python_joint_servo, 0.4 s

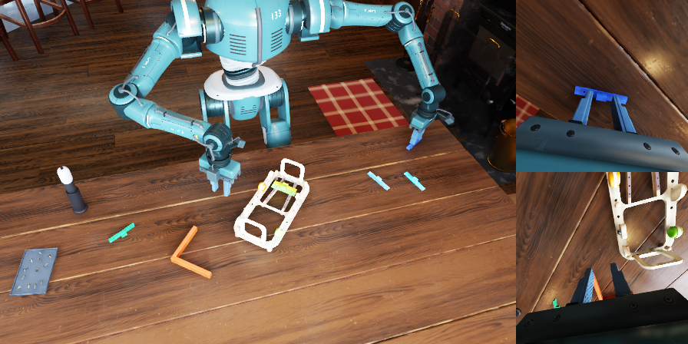R joints 68 43 -76 95 74 -90 -86, 483 -207 150, 0 0 -100, 69 72 0, 31. L joints 42 86 -81 77 96 -51 18, 309 603 26, 0 0 -100, 49 -87 0, 34. Torso joints 434. Base. Camera 1286 -341 1074, -66 20 -72, 27 96 2
right.servo_j([1.193, 0.744, -1.334, 1.655, 1.295, -1.569, -1.504])
right.gripper.move(0.031)
left.servo_j([0.729, 1.495, -1.407, 1.342, 1.677, -0.898, 0.316])
left.gripper.move(0.034)
torso.move(0.434)
base.move(0.000, 0.000, 0.000)

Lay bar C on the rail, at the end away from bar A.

left.servo_j([0.724, 1.485, -1.409, 1.328, 1.680, -0.892, 0.311])
